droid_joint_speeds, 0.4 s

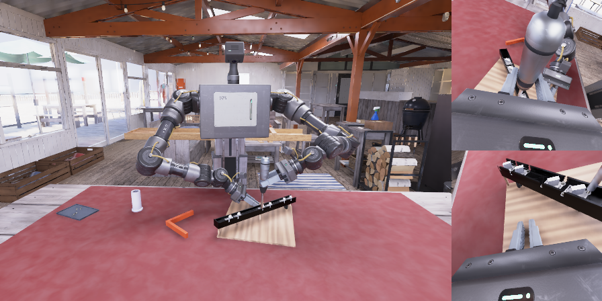R joints 51 25 -109 114 0 -32 -127, 350 64 21, 21 79 -58, 97 -26 0, 11. L joints 50 39 -56 104 -56 15 -129, 466 62 176, -10 -89 -45, -99 9 6, 35. Torso joints 741. Base. Camera 1359 -188 527, -96 11 -24, 11 99 0

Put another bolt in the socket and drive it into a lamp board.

[0.00, 0.00, 0.00, 0.00, 0.00, 0.00, 0.00, 0.90, 0.00, 0.00, 0.00, -0.03, 0.00, 0.02, -0.02, 1.00, 0.000, 0.000, 0.000, 0.000]
